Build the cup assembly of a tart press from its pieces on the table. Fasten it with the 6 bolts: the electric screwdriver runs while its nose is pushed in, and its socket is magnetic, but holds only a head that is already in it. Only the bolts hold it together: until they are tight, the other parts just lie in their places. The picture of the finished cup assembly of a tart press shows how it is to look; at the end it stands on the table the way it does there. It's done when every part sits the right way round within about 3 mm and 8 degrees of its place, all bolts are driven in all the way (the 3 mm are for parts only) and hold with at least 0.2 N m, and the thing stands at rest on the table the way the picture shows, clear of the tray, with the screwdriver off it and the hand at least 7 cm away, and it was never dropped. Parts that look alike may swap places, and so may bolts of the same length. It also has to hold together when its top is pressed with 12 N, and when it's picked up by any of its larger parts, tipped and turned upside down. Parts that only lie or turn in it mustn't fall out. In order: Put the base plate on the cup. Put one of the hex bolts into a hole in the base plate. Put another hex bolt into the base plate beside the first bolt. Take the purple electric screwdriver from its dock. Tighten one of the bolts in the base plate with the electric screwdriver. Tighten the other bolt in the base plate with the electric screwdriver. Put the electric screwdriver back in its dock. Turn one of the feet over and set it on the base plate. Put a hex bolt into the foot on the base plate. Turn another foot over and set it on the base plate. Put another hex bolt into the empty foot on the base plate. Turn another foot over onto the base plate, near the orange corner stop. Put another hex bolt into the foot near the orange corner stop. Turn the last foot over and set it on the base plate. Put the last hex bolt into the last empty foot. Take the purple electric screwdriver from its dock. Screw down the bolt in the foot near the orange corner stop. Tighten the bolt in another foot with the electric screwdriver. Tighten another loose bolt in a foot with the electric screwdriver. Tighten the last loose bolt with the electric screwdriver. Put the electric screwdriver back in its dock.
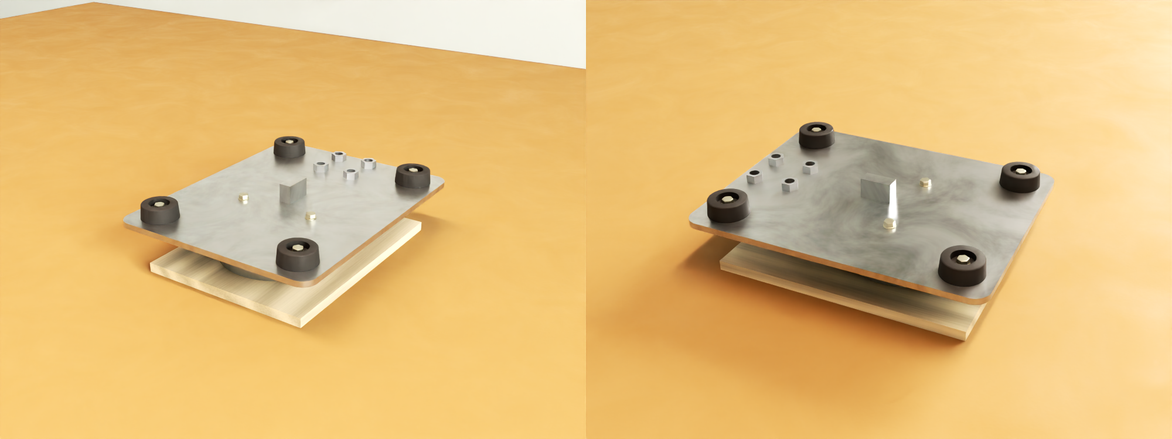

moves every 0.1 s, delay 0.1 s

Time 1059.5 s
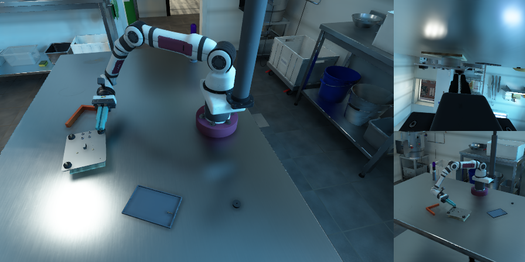C543 R411634394509525404600500509005

hold
hold
hold
hold
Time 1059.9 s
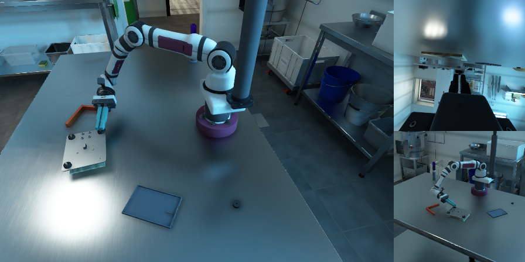C543 R411634394509525404600500509005

hold
hold
hold
hold
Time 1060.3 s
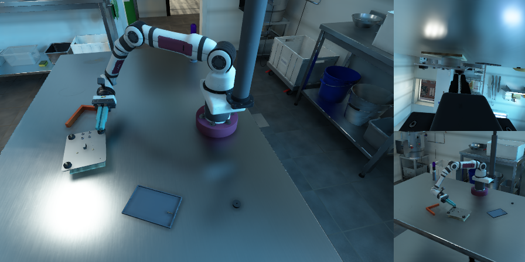C543 R411634394509525404600500509005

hold
hold
hold
hold
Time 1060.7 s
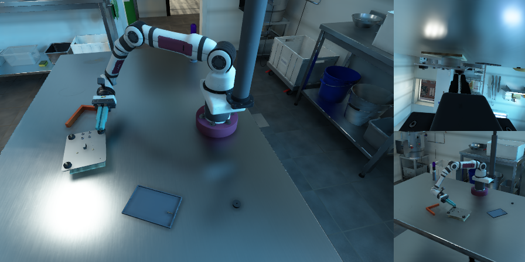C543 R411634394509525404600500509005

hold
hold
hold
hold
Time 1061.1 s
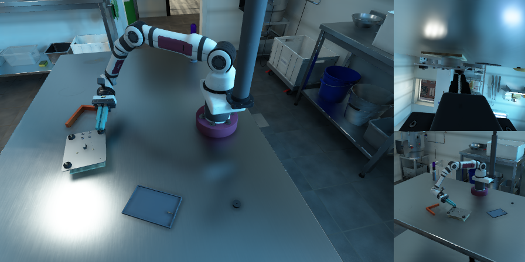C543 R411634394509525404600500509005

hold
hold
hold
hold
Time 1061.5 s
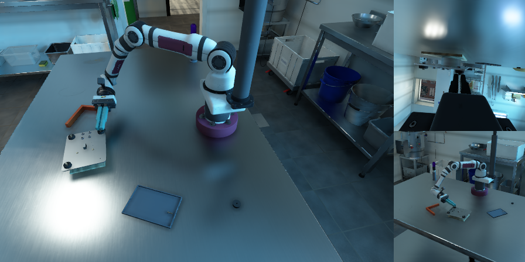C543 R411634394509525404600500509005

hold
hold
hold
hold
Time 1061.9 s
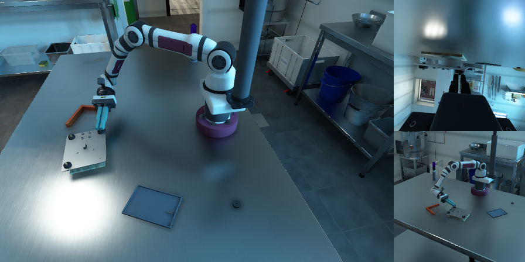C543 R411634394509525404600500509005

hold
hold
hold
hold
hold
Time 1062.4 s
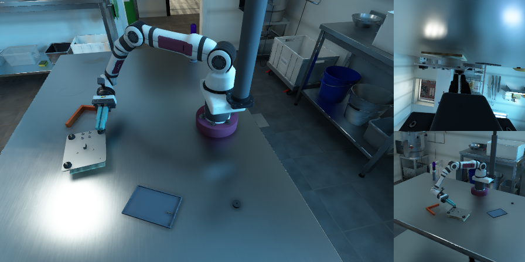C543 R411634394509525404600500509005

hold
hold
hold
hold
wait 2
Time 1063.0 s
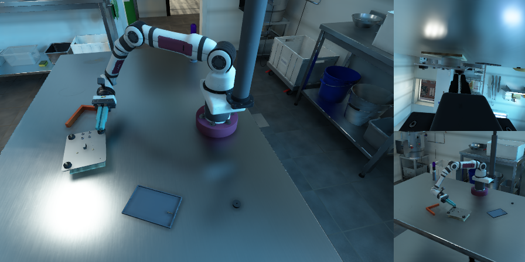C543 R411634394509525404600500509005

hold
hold
hold
hold
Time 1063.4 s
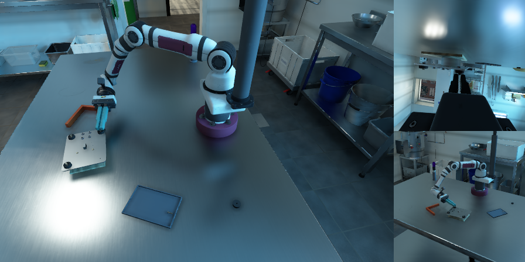C543 R411634394509525404600500509005

hold
hold
hold
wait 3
R499500500
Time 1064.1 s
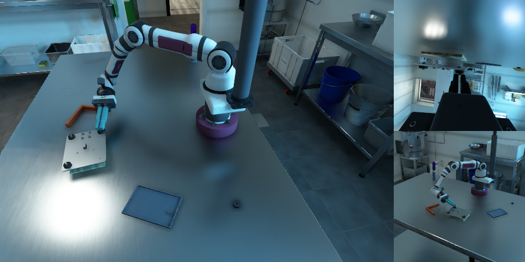C543 R411634394509525404600500509005

R497500500
R497499500
hold
hold
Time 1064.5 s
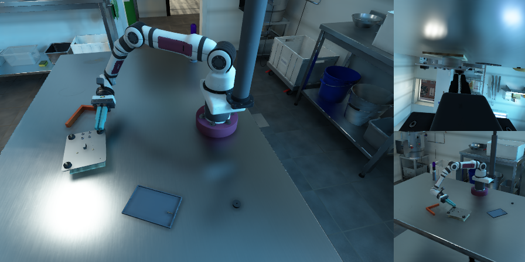C543 R410634394509525404600500509005

R500500500500500500514
R500500500500500500505
hold
hold
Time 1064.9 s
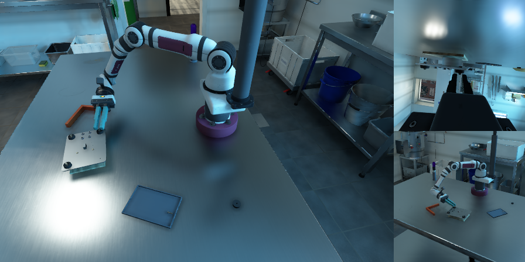C543 R410634394509525404600500509018

hold
hold
hold
R499498502
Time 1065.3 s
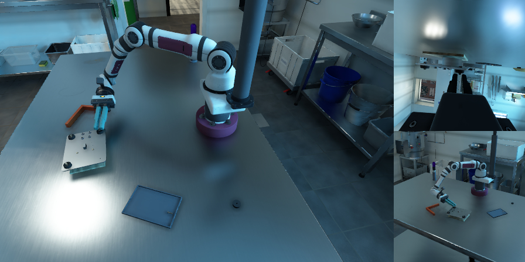C543 R410634394509525404600500509010

R499496504500500500507
R499491509
R499488512
R499489511
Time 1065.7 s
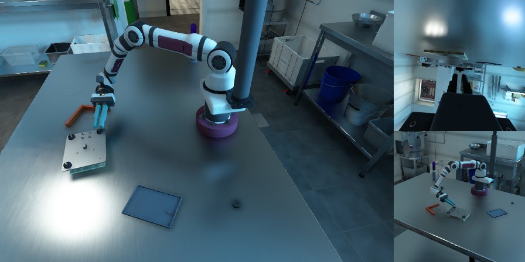C543 R410632396509525404600500509010

R499492508
R500496504
R500498501
hold
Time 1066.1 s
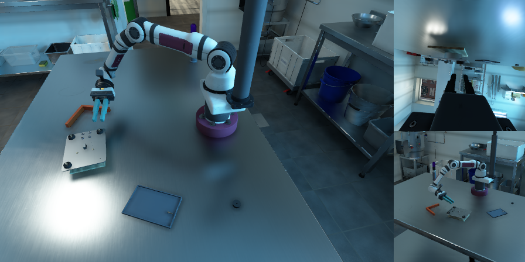C543 R409629399509525404600500509017

hold
hold
hold
hold
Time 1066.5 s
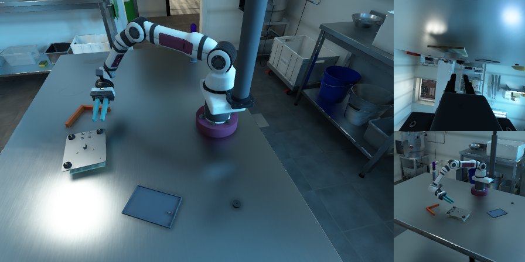C543 R409629399509525404600500509017

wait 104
R501500499
R504501496502499499500
R508502490504498498520
R513503481508496497500
R519504473511494497500
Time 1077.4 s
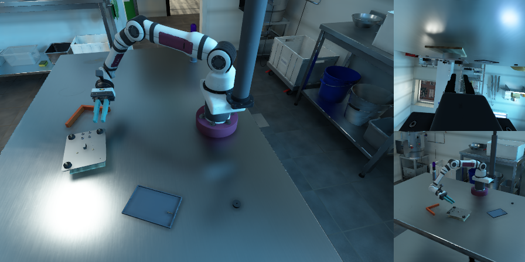C543 R411629397510528404599498510017

R526506468514492496500
R531507465516492496500
R534506464517491497500
R535506464517491498500
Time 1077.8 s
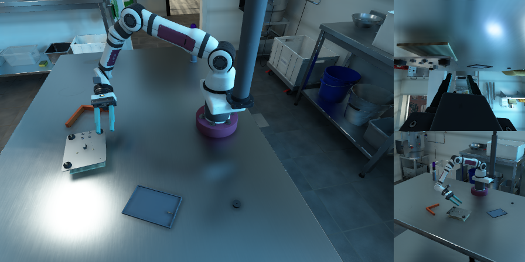C543 R421632385521544413598491518037

R535506465518491498500
R535506466518491499500
R537506468518491500500
R539505469517491501500
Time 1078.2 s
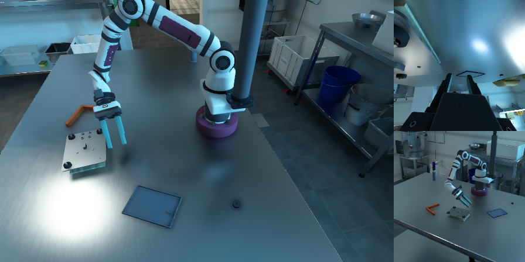C543 R435634370531564429595483527037

R540504470517491502500
R541504471517491503500
R540505473517491504500
R540505475516492504500
